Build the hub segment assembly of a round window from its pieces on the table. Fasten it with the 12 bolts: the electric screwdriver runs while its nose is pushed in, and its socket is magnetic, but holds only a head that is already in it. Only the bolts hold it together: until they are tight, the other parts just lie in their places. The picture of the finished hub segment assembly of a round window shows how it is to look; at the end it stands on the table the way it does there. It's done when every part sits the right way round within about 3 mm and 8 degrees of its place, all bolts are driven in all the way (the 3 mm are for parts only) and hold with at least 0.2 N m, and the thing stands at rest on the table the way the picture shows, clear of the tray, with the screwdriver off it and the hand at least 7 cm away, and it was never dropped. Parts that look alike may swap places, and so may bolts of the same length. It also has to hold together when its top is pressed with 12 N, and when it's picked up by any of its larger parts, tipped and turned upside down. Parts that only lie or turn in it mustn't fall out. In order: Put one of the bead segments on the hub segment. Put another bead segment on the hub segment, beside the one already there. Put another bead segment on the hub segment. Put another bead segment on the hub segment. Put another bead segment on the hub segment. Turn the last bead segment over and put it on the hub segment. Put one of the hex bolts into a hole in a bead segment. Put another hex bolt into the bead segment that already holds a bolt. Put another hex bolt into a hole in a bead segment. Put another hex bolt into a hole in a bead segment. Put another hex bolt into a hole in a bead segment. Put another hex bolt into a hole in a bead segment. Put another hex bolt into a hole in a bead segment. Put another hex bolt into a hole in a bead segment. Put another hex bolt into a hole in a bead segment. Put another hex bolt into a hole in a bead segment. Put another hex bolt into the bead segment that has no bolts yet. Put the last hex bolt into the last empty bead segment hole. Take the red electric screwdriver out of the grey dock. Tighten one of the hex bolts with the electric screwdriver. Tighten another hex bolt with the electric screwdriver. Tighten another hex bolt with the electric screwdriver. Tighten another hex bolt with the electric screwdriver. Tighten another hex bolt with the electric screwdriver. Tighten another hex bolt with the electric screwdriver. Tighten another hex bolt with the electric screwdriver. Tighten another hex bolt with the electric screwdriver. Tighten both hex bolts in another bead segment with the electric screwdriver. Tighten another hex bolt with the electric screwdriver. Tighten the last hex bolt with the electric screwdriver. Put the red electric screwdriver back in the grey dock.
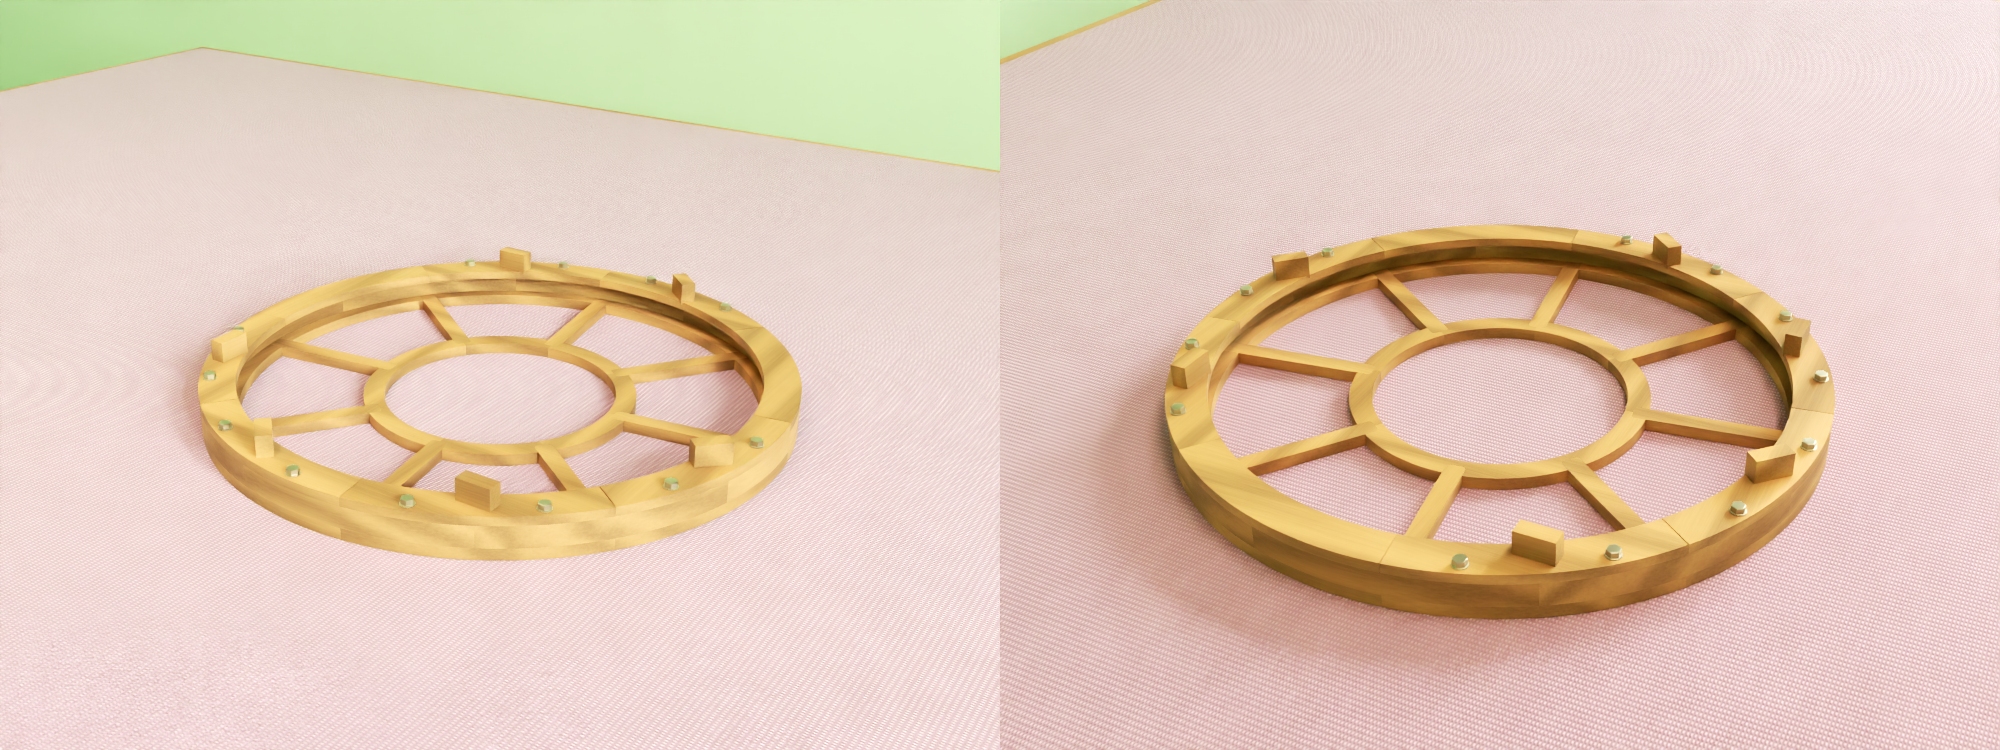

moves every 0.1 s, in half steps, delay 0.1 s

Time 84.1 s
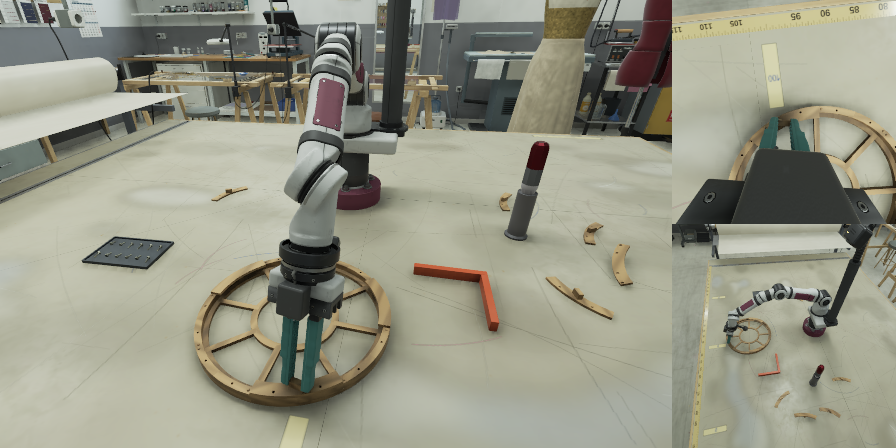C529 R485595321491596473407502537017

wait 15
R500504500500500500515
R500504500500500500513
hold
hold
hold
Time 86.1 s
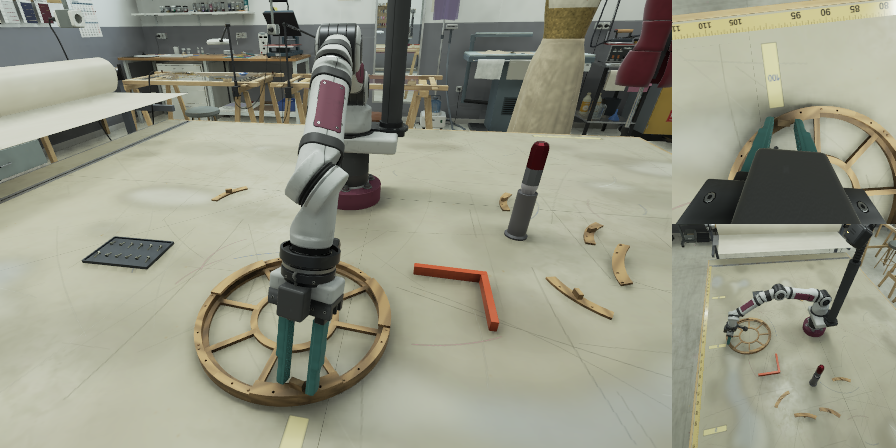C529 R485596321491596472407502537030

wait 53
R500498500
R500490500
R503482502
R518472506499504497500
R535464512500510496500
R560462520501518491500
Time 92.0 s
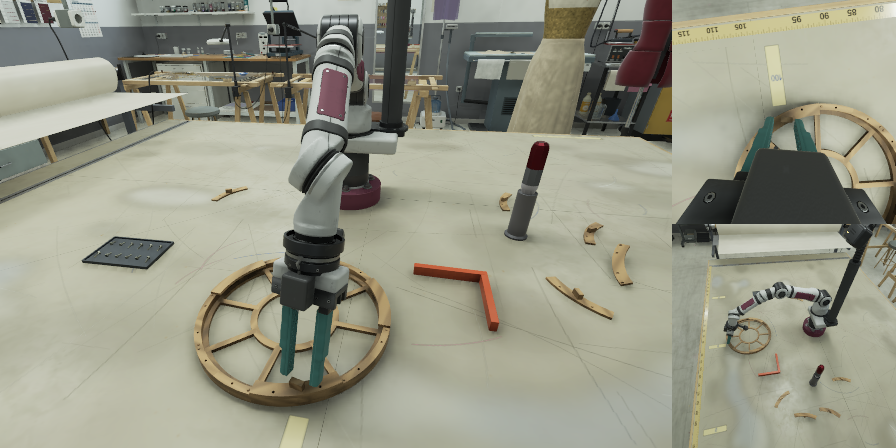C529 R487592322492596472408503539030

R581466525503524488500
R598472531505528484500
R606478537506530482500
R608484541505532484500
R607488543505532484500
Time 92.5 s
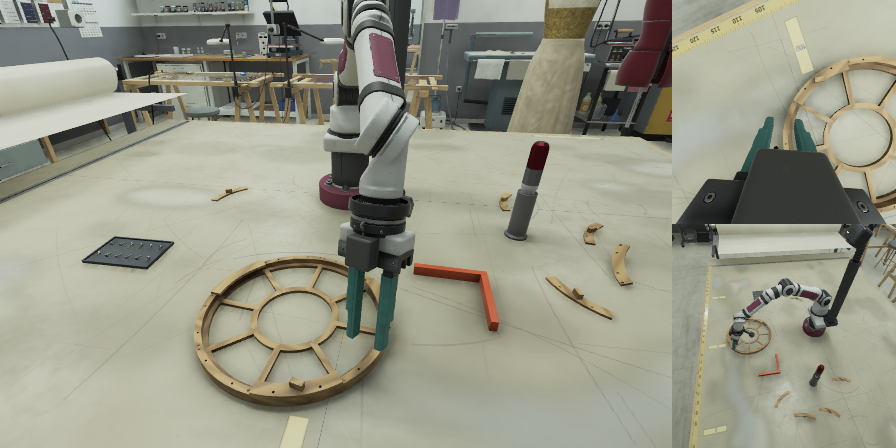C529 R509584329497597475420512559030

R607490543506532485500
R606492540508530486500
R605494542508530486500
R608496546510532487500
R607500547510532487500
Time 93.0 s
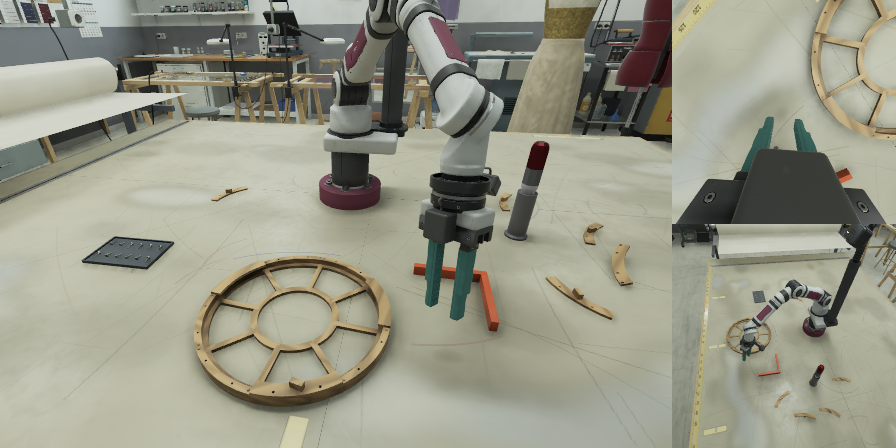C529 R538582341502598481443517581030

R606502545509530489500
R606506545510530492500
R604508544511530493500
R606510540510532494500
R609510540509532493500
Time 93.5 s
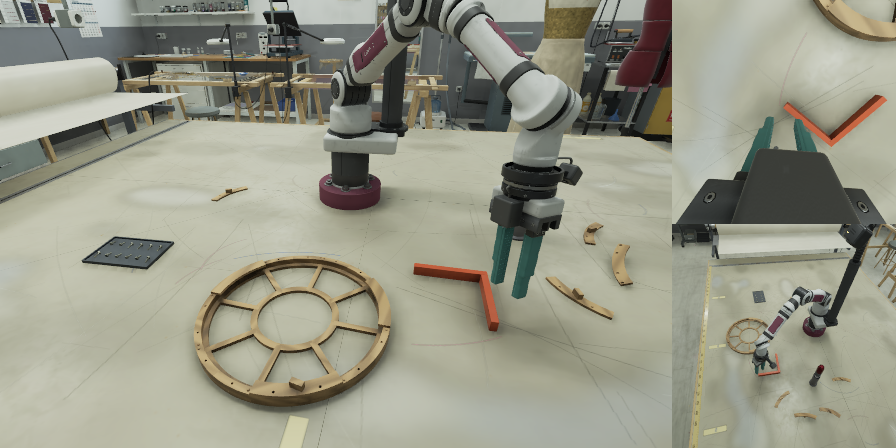C529 R562583351504599488466513593030

R614512540508532495500
R613512542509530496500
R610512542508530498500
R604512541508530498500
R584516534507528500500
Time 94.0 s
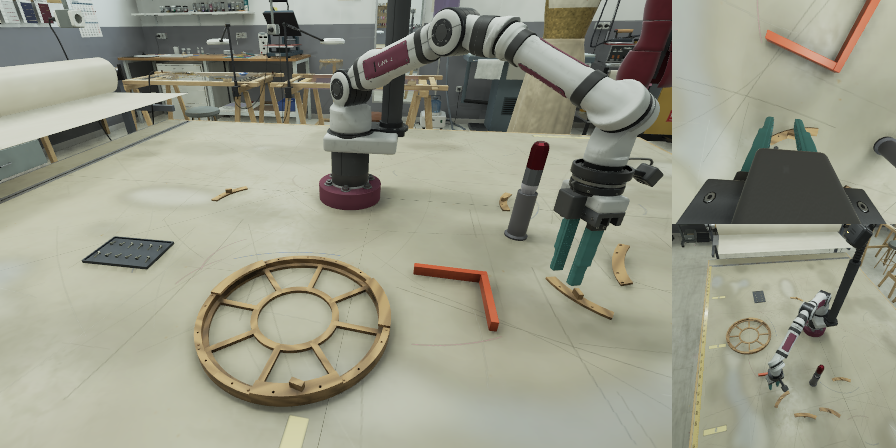C529 R590586362503600494493506600030

R565518527505522499500
R542518516503514499500
R525514505
R510508499
hold
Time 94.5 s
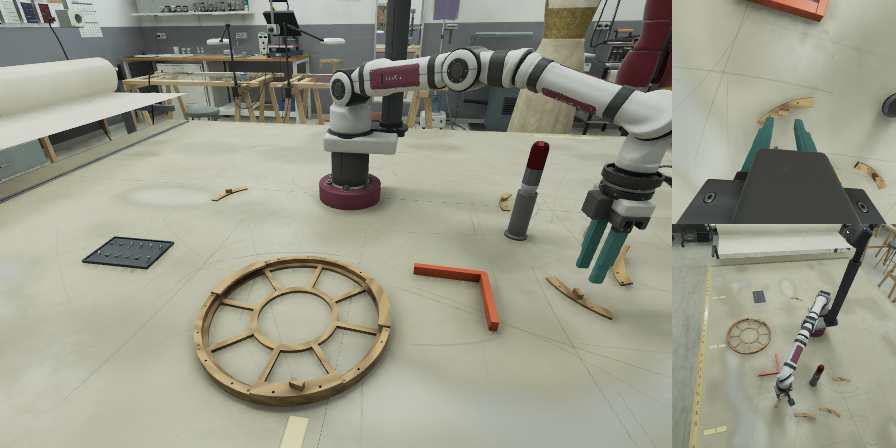C529 R602589367501600497506503600030

hold
R500500500
hold
hold
hold
hold
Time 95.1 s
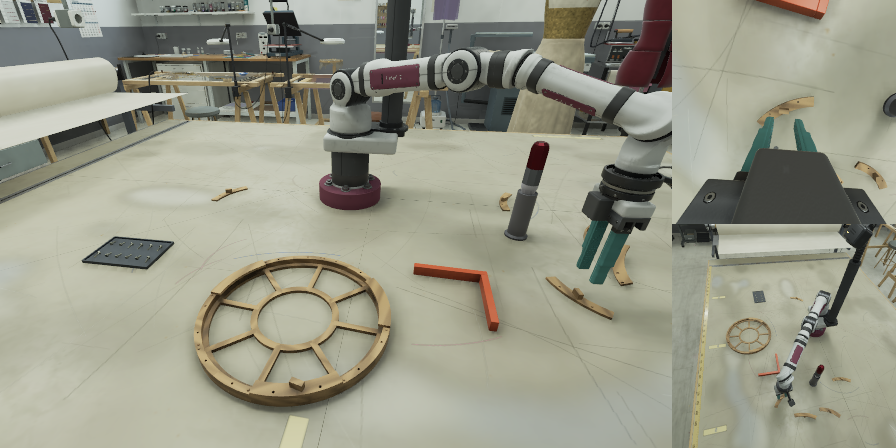C529 R602590367502600497506503600030

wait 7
R500504500
R498508499
R497518501
R498528499
R498536499
R497536501
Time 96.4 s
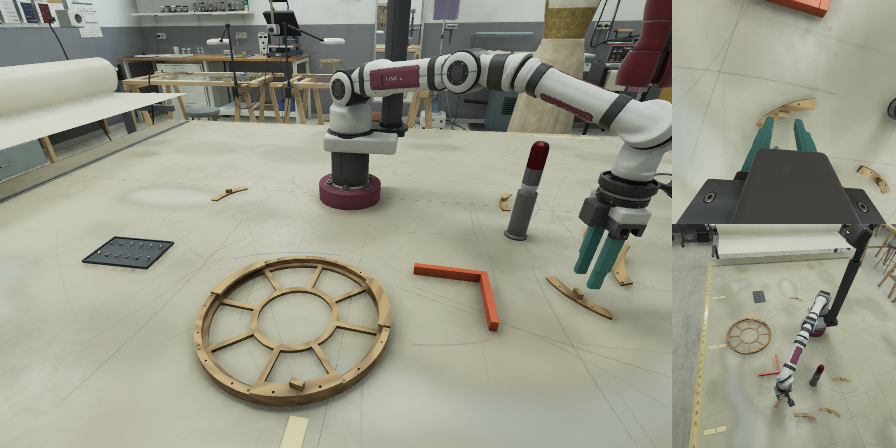C529 R602593367502600497506503600030

R496534502
R497524501
R498514499
hold
hold
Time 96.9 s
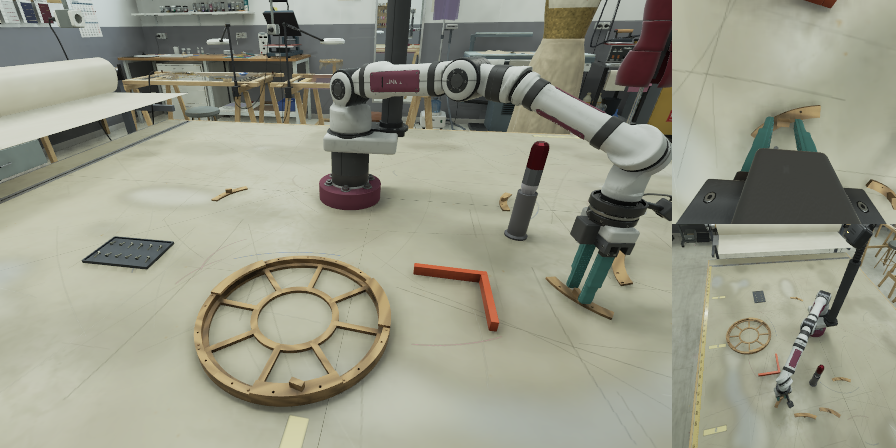C529 R601600367502600497506503600030

R500500500500500500470
hold
hold
hold
hold
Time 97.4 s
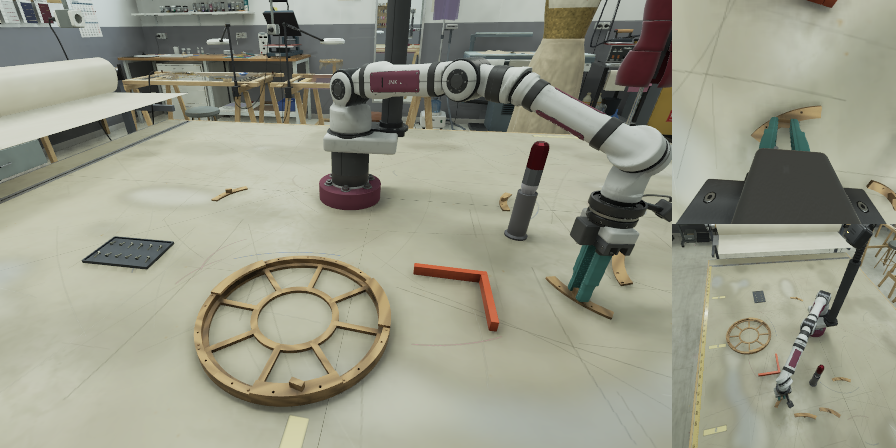C529 R601600367502600497506503600017

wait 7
R500498500
R500492500
R500482500
R495468497500498500500
R490456494500494500500
R471450490500482500500
R452452483500468500500
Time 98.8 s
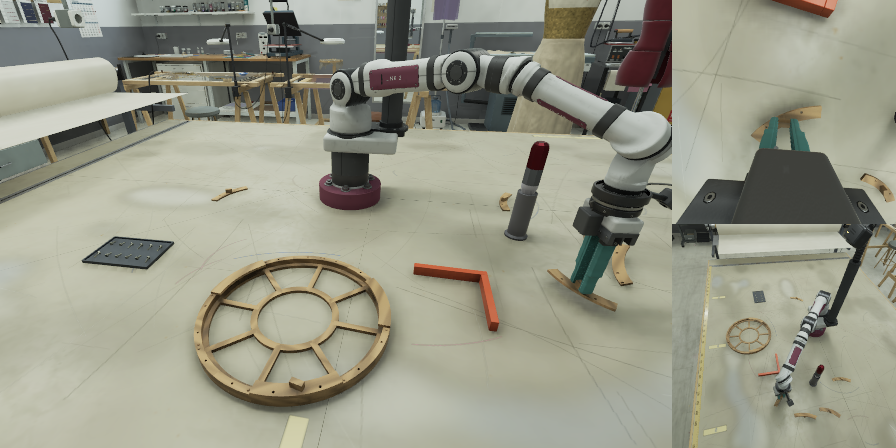C529 R600594366502600497504503600017

R427460475502454501500
R410472467502444501500
R398478465501436503500
R393480464501432503500
R392484463501432503500
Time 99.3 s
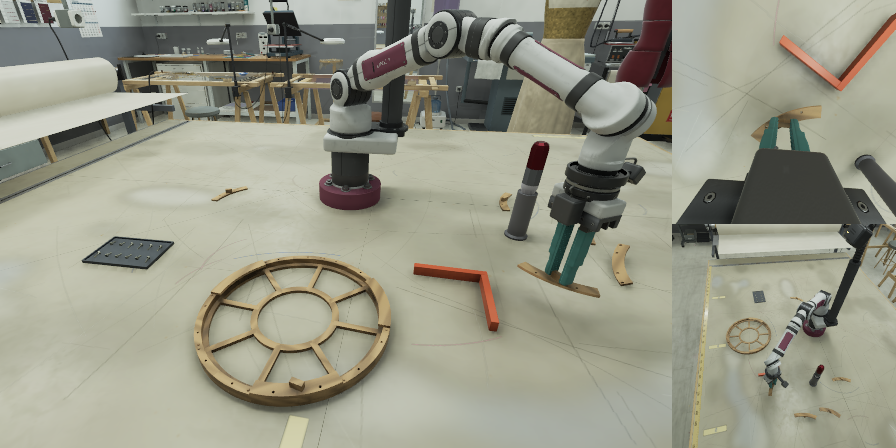C529 R582585359504600498464504593017

R394490460501432503500
R392494459499432502500
R390496462499432502500
R389498464499434502500
R388504466501434503500
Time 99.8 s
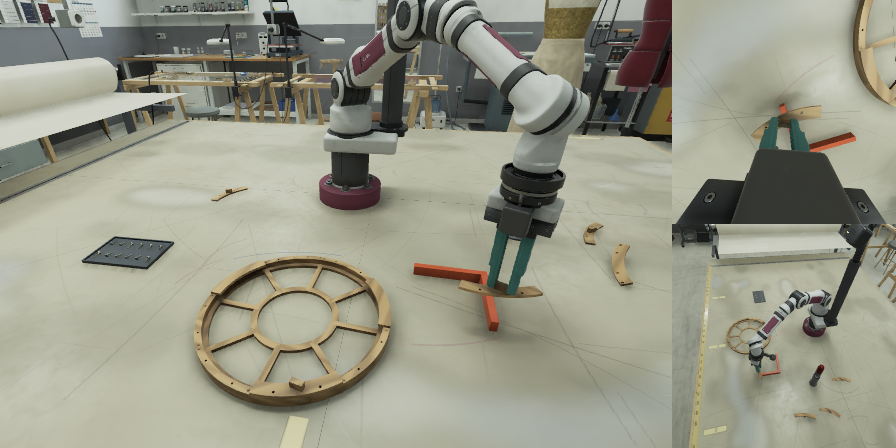C529 R555582349505600500418504556017

R390508462501432503500
R393514457499432502500
R394520460499434502500
R394522467499434502500
R405526471499440502500
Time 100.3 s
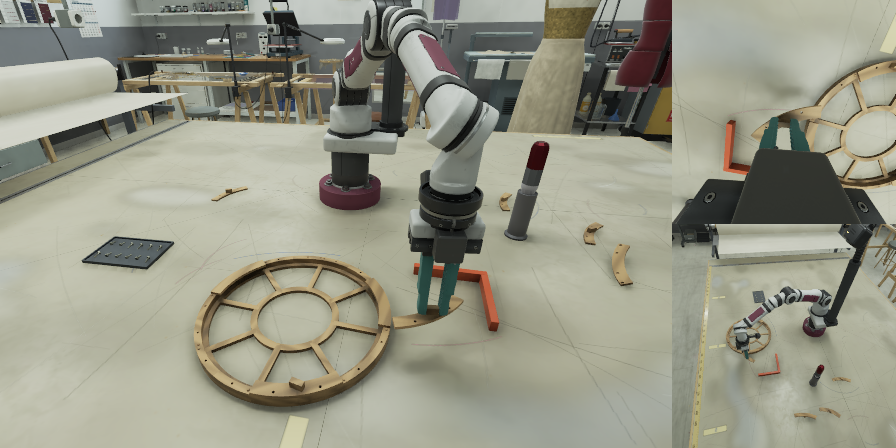C529 R525585338503600503400503495017

R423528473499450502500
R448530478499464502500
R467530485499478502500
R484526492499490502500
R496518495
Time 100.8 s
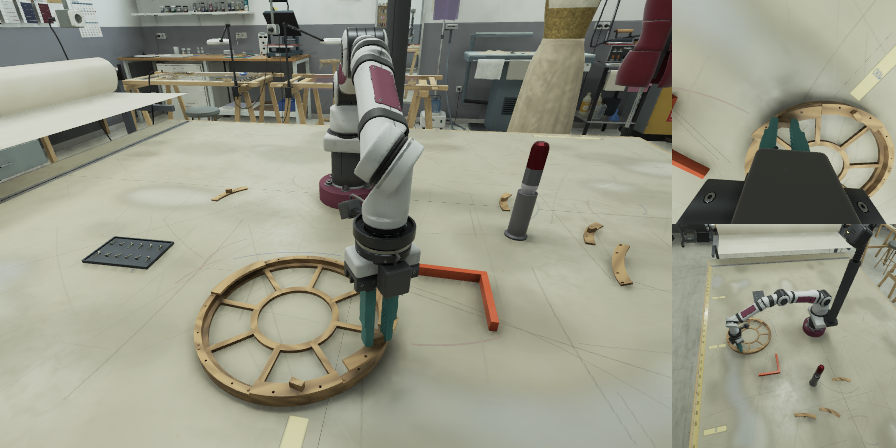C529 R511592334502600504407503463017

R501510498
hold
R500500500
hold
hold
hold
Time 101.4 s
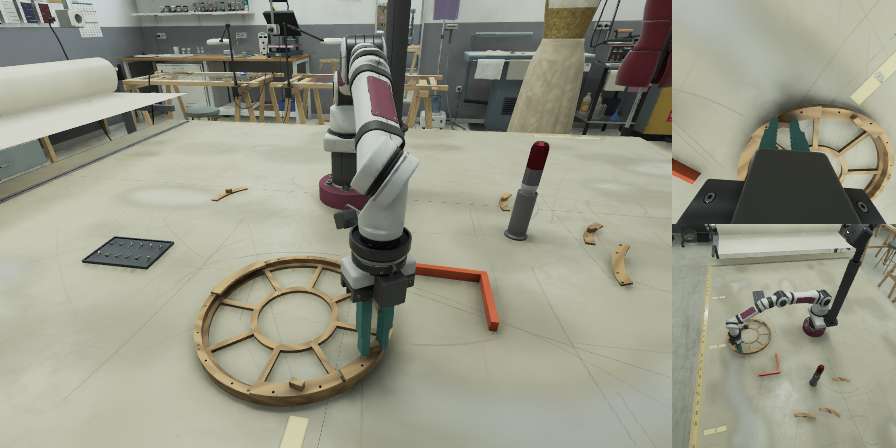C529 R510594333501600503408502461017

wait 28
R499502502498500499500
R496504502
R496506502
R498506503
R498506503
R496504502
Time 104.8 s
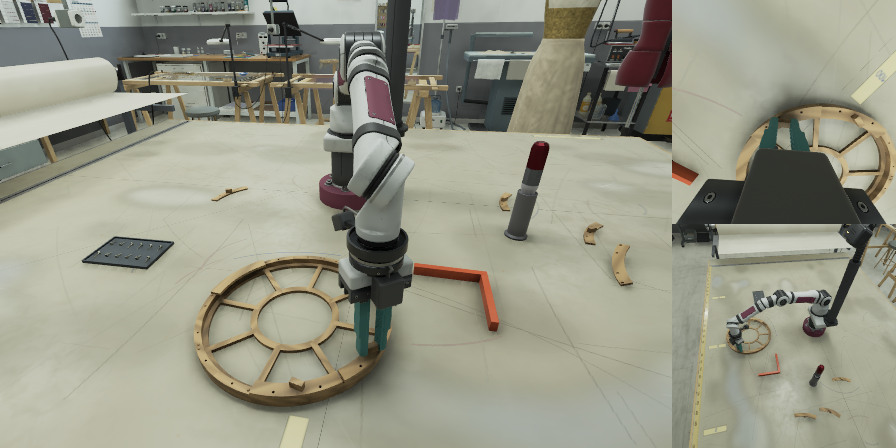C529 R510595334502600502408502461017

R496506502
R496506502
R498506503
hold
hold
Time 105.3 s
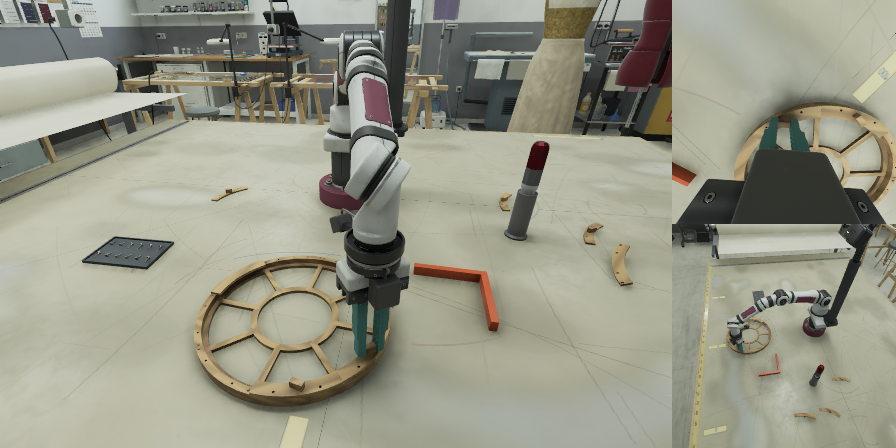C529 R509596334502600502408503461017

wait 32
R499504502500500500515
R499504502500500500513
hold
hold
hold
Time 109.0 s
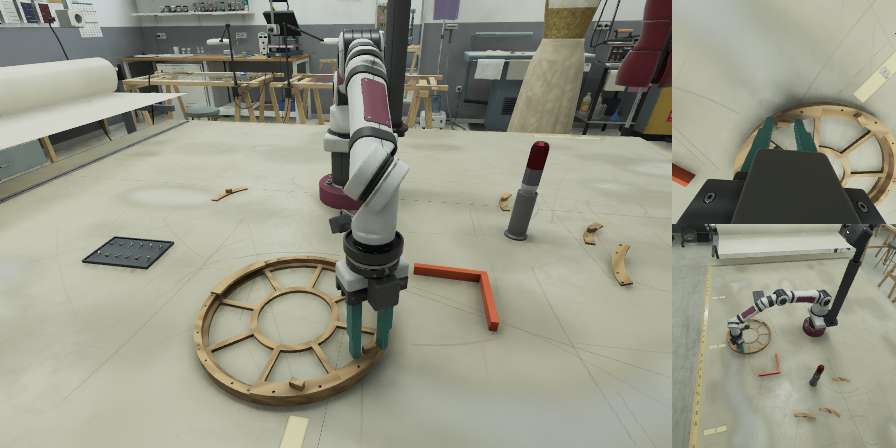C529 R509597335502600502408503461030

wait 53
R500494500
R500486500
R508478502502500501500
R518470506
R537466513506500501500
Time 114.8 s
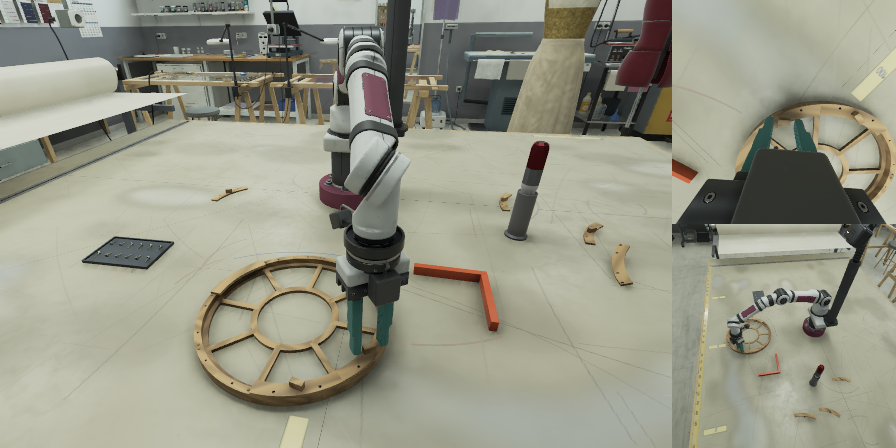C529 R510594335502600502408503461030

R559468521508502502500
R581474528511502504500
R594482533511502504500
R600486539513502505500
R598488542513502505500
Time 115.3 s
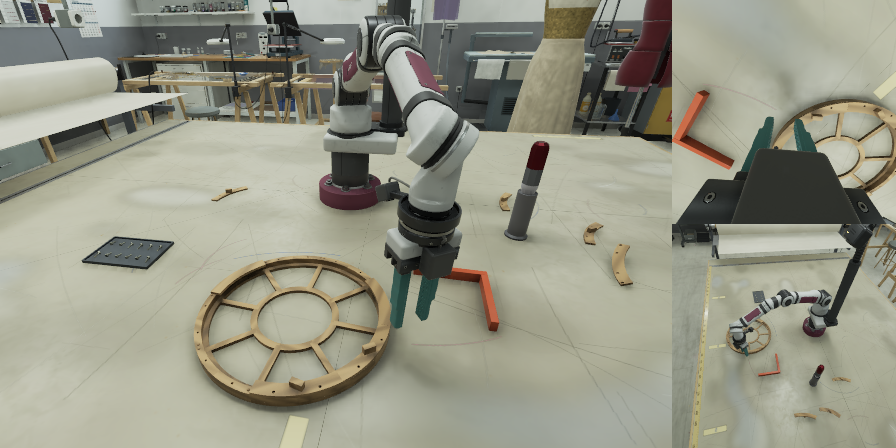C529 R526587340499600509407502463030

R598488542511500504500
R595488543509500505500
R594484545508500507500
R594480545505500508500
R593482546503500507500
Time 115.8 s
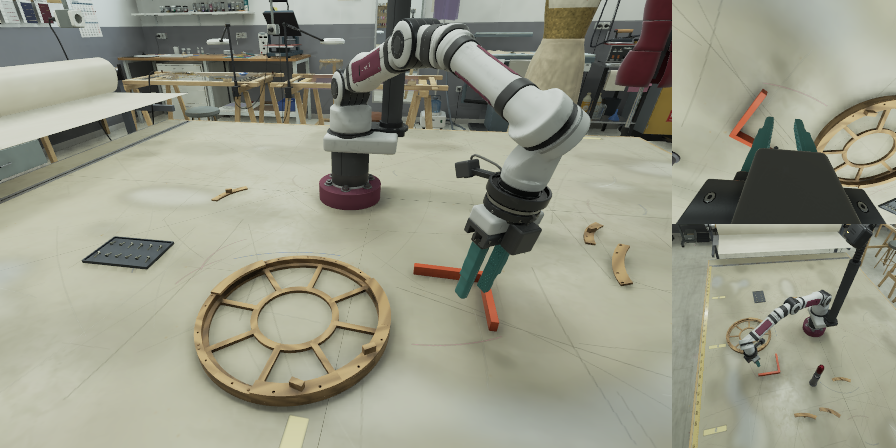C529 R551584351493598517407499463030

R593490551503500507500
R593494555501500505500
R590494556500500504500
R587496557497498505500
R587500557495498504500
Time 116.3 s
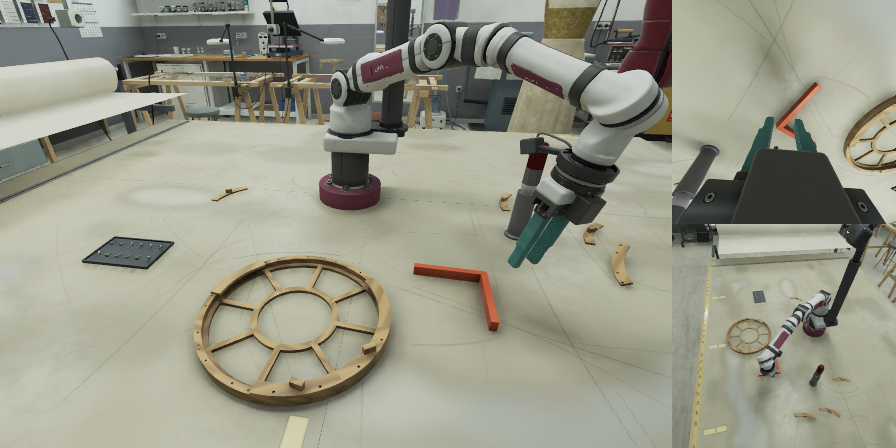C529 R577580365486597517407493463030

R588504559493500500500
R585508560492500498500
R587508561492498498500
R589508562490498497500
R590508563489500496500
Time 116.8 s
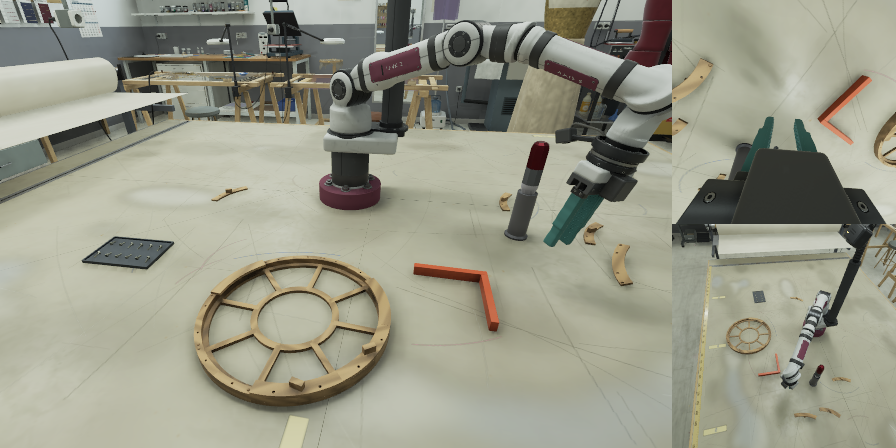C529 R597581379484598511408489462030

R592508564488500493500
R588510567489500491500
R583512568488500488500
R579514570489502487500
R581512572489502484500
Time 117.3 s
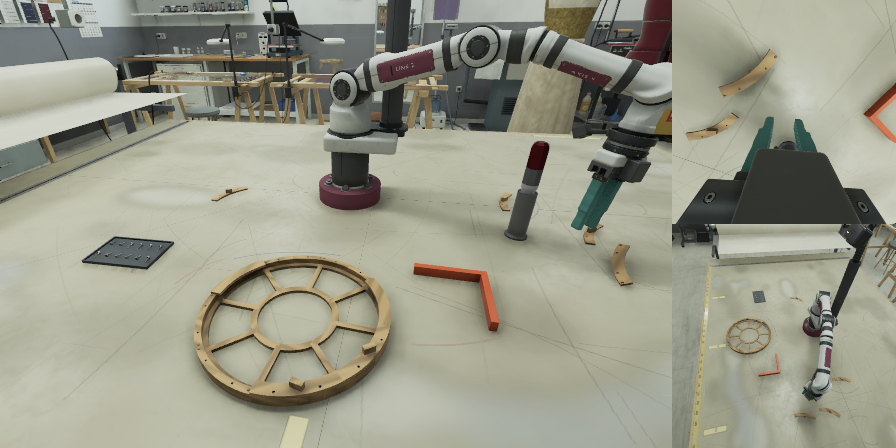C529 R620584396489599501407490463030

R578512572489502484500
R575514570491502483500
R567518563493500484500
R554520553495500485500
R540516538497500489500
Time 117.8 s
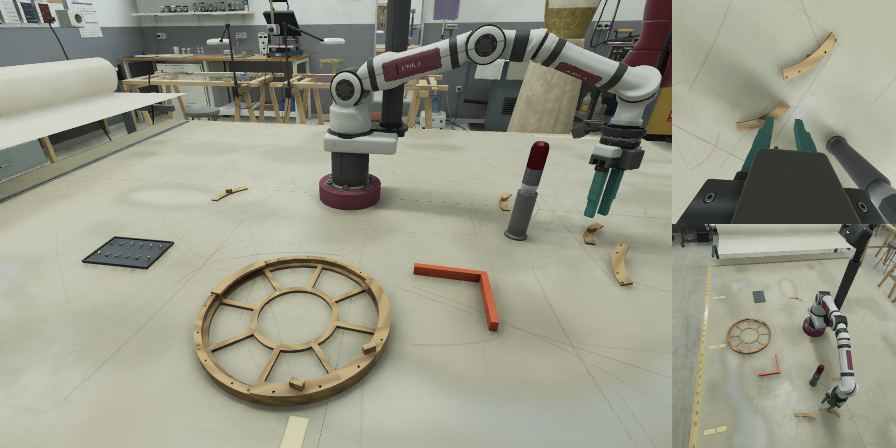C529 R638587414501600492406498466030

R524510522
R511506509499500497500
R503504502
R501500498499500497500
hold
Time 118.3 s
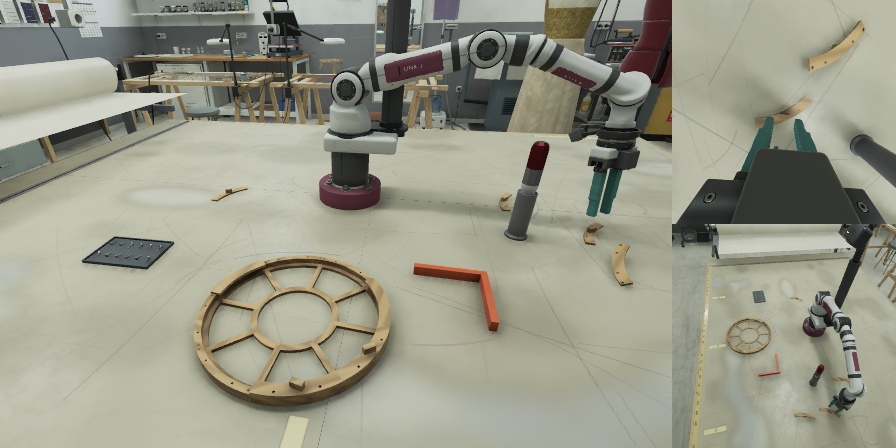C529 R644590420506599490406502466030

R500500500
hold
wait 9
R500504500
R500512500
R497522501
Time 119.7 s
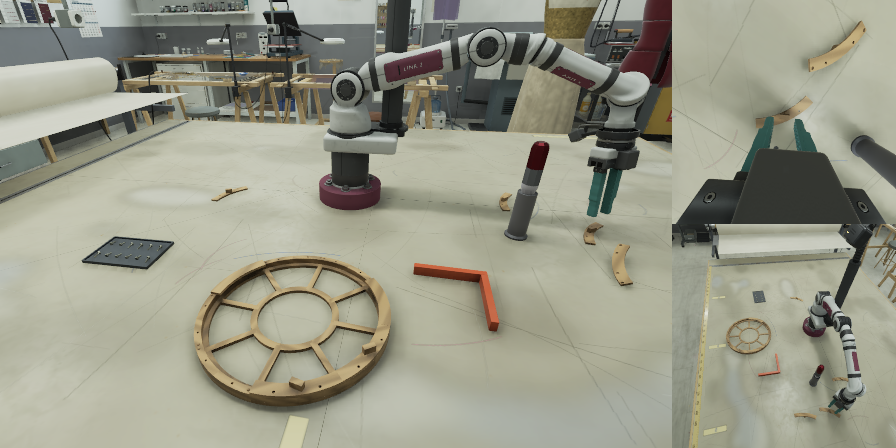C529 R644590420507599490406503466030

R497530501
R498534499
R499536497
R500528500
R500518500
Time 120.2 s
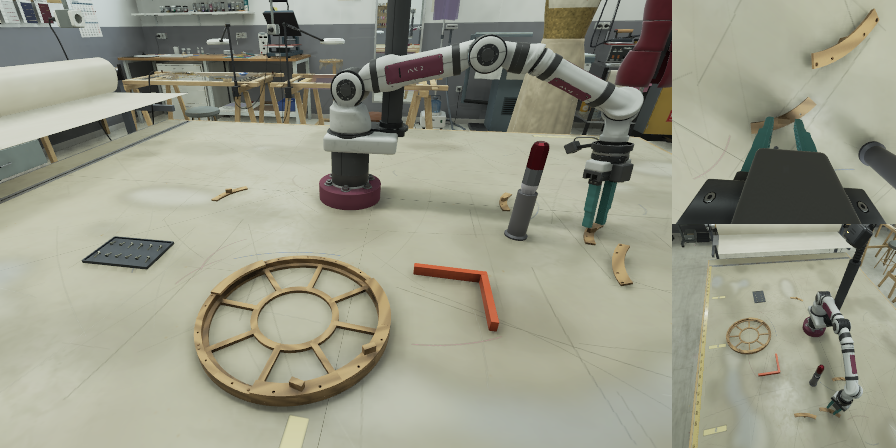C529 R644599419506599490406503466030

R500510500
hold
hold
R500498500500502500470
hold
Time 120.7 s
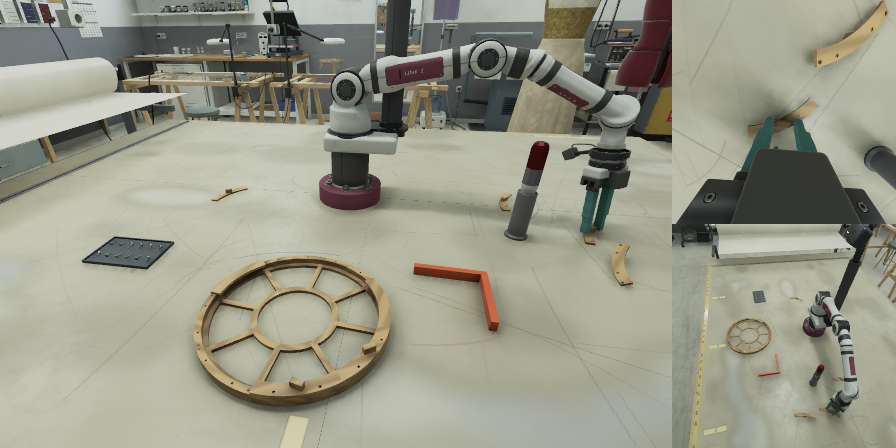C529 R644600420507599490406503466030

R502500501500500500500
hold
hold
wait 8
R498496499
R498488499
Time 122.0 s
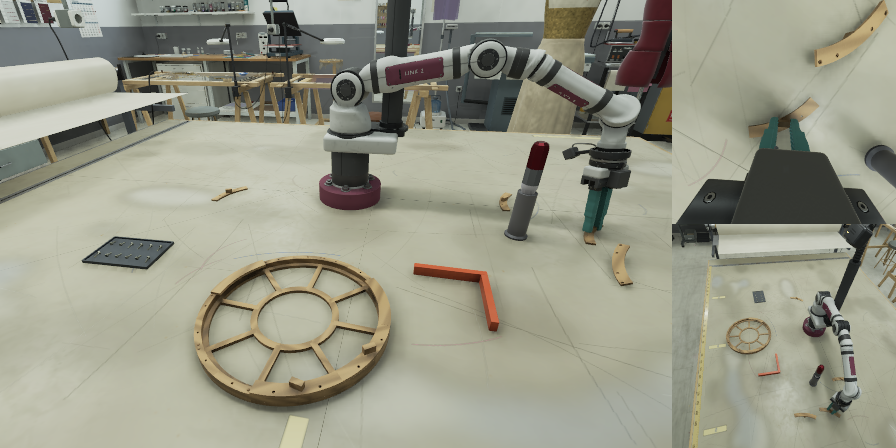C529 R644600420507599490406503466017

R499476497
R497462498
R486450492500504500500
R468444479499508502500
R451446466501514503500
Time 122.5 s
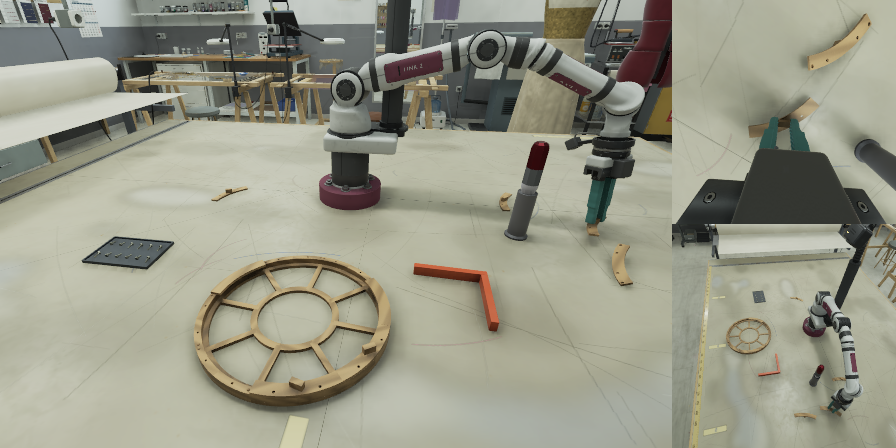C529 R643593419507599490406503467017

R435452457501518503500
R422456451501522503500
R413460450499524502500
R408462452501524503500
R403466456501524503500
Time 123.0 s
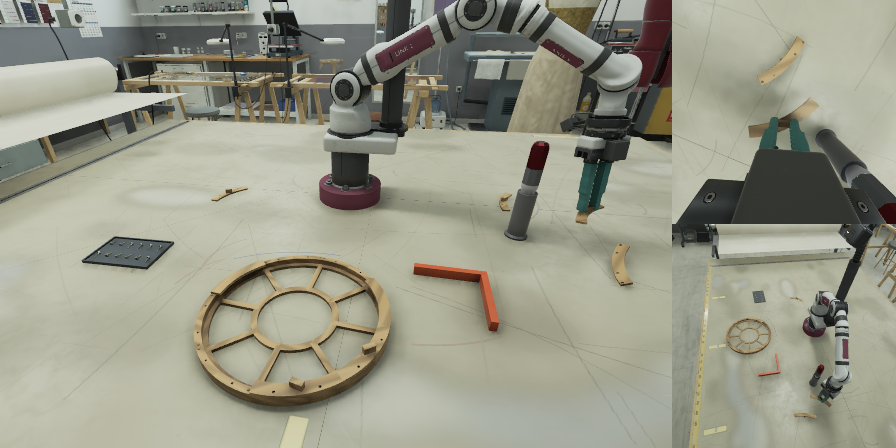C529 R626581408506599489402504482017

R399468454501526503500
R396470452501528503500
R395472454500530504500
R393476461500530504500
R392480466501530503500
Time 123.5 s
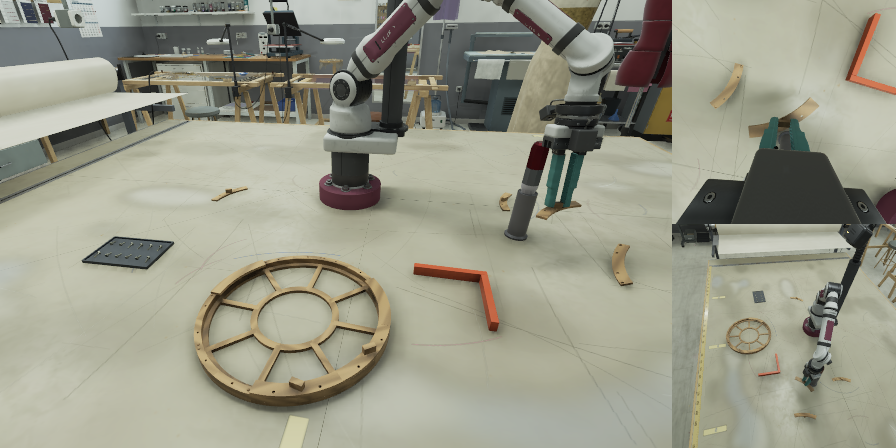C529 R598572395503599488400504508017

R391484468501530503500
R392488470499532502500
R391492472498534503500
R391500477500534504500
R393508480501534503500
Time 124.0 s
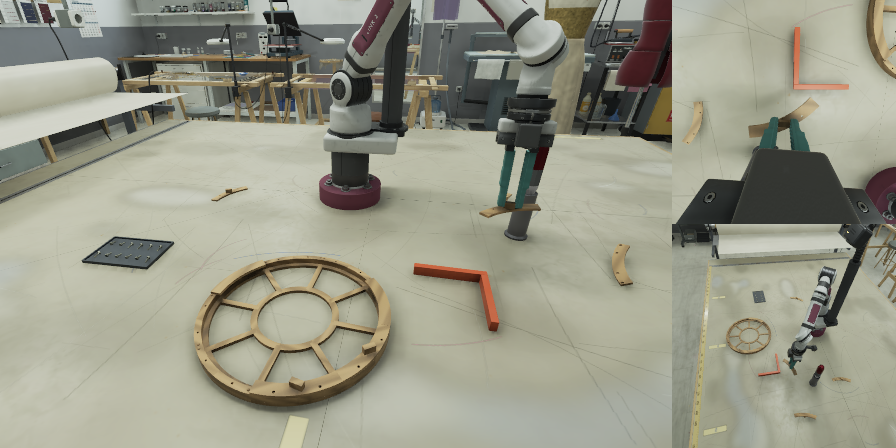C529 R570568388499599488406504534017

R393514485501536503500
R393520488501538503500
R394524490501538503500
R390526493501538503500
R388528496498538503500
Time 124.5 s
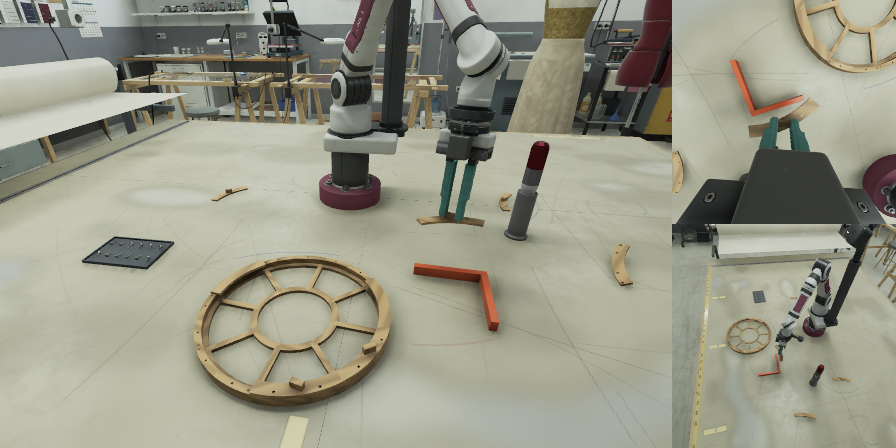C529 R545572385496599490420503559017

R391534503498538503500
R396538506501538503500
R397540504501538503500
R400542503501536503500
R413548502498532503500
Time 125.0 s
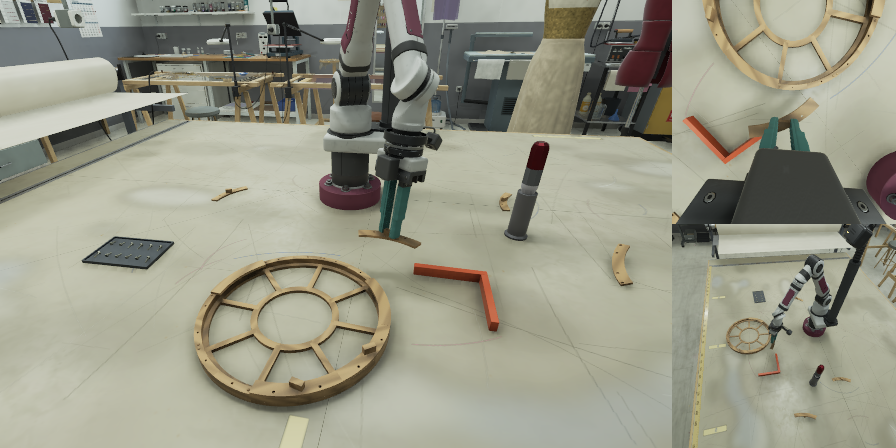C529 R515582386493599492446503584017

R434548500500526504500
R456544499499518502500
R474534501
R488524500499504502500
R497514498
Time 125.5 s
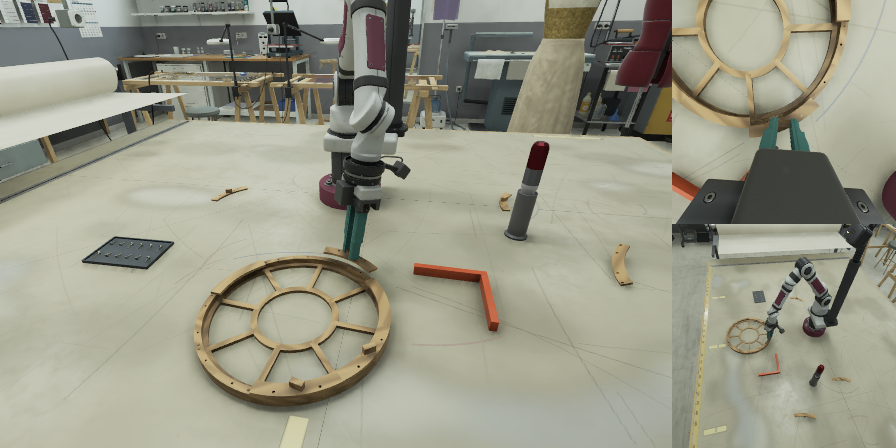C529 R503593386491599493460503592017

R499506497500500500500
hold
hold
hold
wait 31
R501502498500502500500
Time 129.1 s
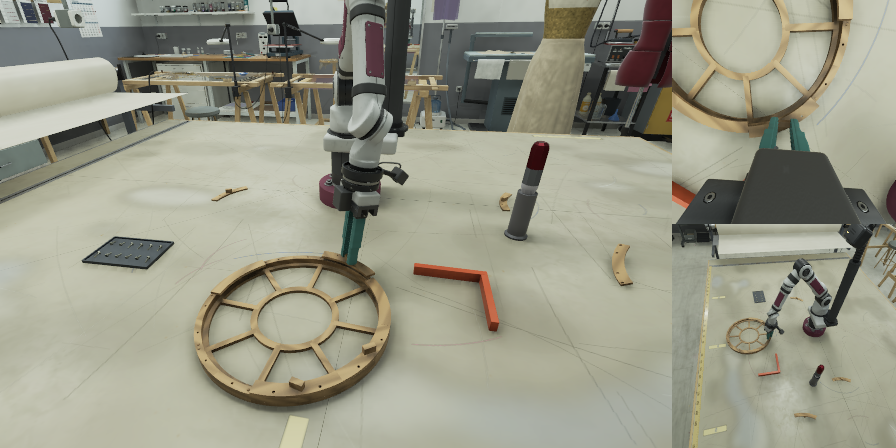C529 R502594386490599493461503592017

R499502497
R499504497
R497504498
R496506495
R496504495
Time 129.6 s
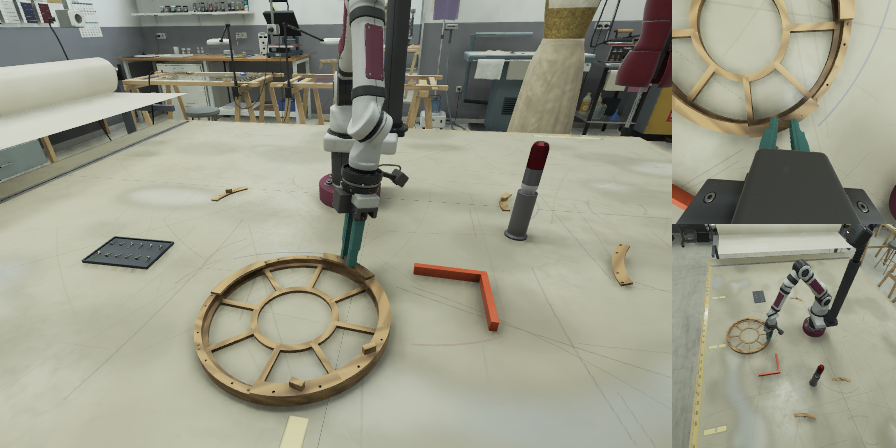C529 R502595385490599493461503592017

R499506497
R498506499
R500506500
R500504500500500500500
R500504500
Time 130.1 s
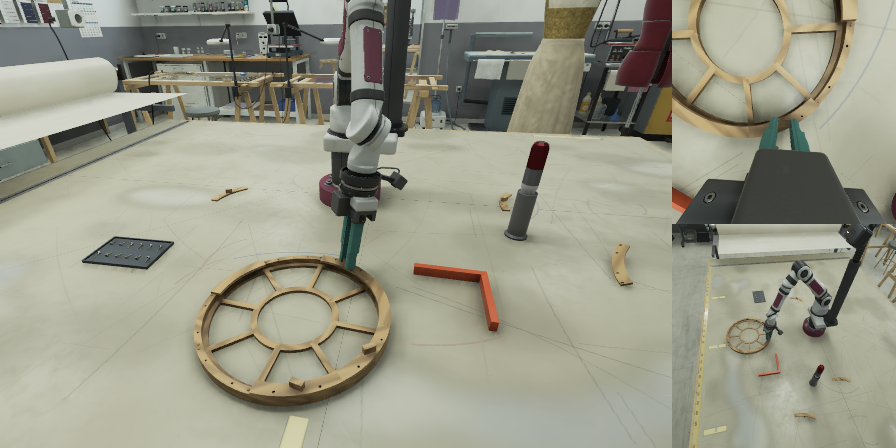C529 R502596385490599493461503592017

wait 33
R500504500500500500515
R500504500500500500513
hold
hold
hold
hold
hold
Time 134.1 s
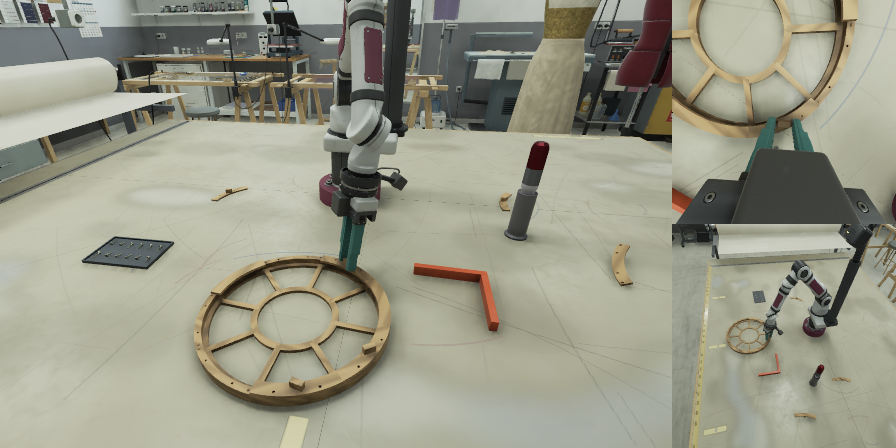C529 R502596385490599493461503592030

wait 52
R500498500
R500492500
R501484503
R510474511503496499500
R523466521507492500500
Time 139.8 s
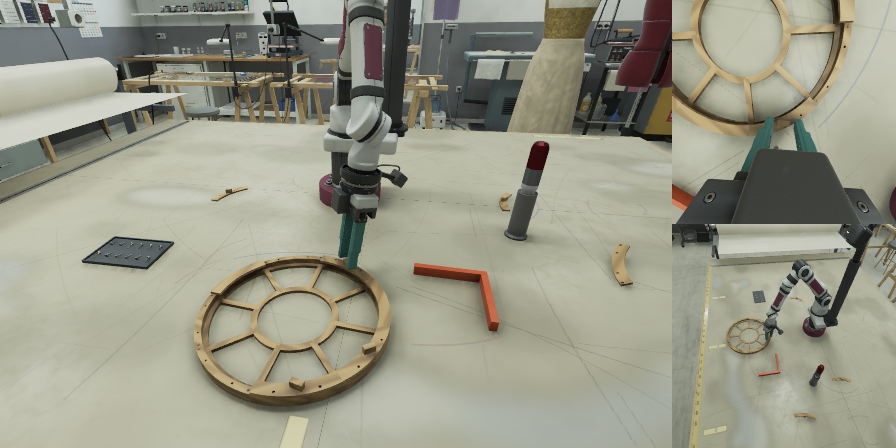C529 R502594385490599493461503592030

R539464540513484498500
R555466556517478499500
R566474572522470499500
R574480584524466498500
R576486587526460499500
